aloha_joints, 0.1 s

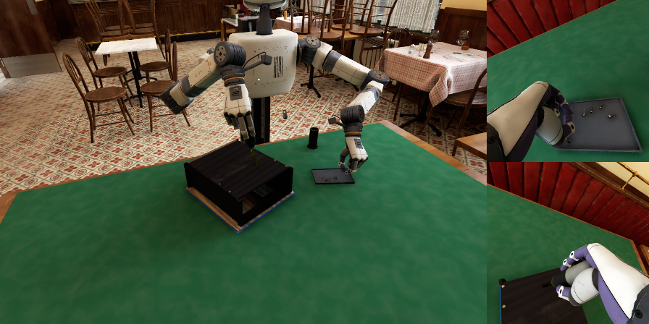R joints 76 43 -45 91 55 -99 53, 638 -269 1050, -4 18 -98, 95 -29 -9, 26, tips 16 22 124, 25 62 125, 6 64 125, -10 43 56, -22 42 51. L joints 63 41 -78 97 45 -55 71, 613 116 788, -3 -31 -95, -100 -4 4, 0, tips 17 -39 105, 19 -52 107, 6 -44 65, -10 -42 57, -22 -41 52. Torso joints 621. Base. Camera 1361 -492 1441, -80 22 -55, 29 96 -4
[1.098, 0.719, -1.364, 1.688, 0.788, -0.959, 1.239, 0.00, 0.017, -0.039, 0.105, 0.019, -0.052, 0.107, 0.006, -0.044, 0.065, -0.010, -0.042, 0.057, -0.022, -0.041, 0.052, 1.322, 0.744, -0.788, 1.585, 0.968, -1.723, 0.917, 0.27, 0.016, 0.022, 0.124, 0.025, 0.062, 0.125, 0.006, 0.064, 0.125, -0.010, 0.043, 0.056, -0.022, 0.042, 0.051, 0.621, 0.000, 0.000, 0.000]

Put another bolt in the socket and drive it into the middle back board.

[1.080, 0.761, -1.327, 1.671, 0.938, -0.853, 1.168, 0.01, 0.018, -0.041, 0.104, 0.020, -0.049, 0.106, 0.006, -0.044, 0.064, -0.011, -0.042, 0.058, -0.021, -0.041, 0.052, 1.316, 0.673, -0.788, 1.621, 0.996, -1.725, 1.054, 0.12, 0.017, 0.044, 0.118, 0.022, 0.050, 0.122, 0.006, 0.052, 0.120, -0.010, 0.044, 0.055, -0.021, 0.041, 0.051, 0.621, 0.000, 0.000, 0.000]
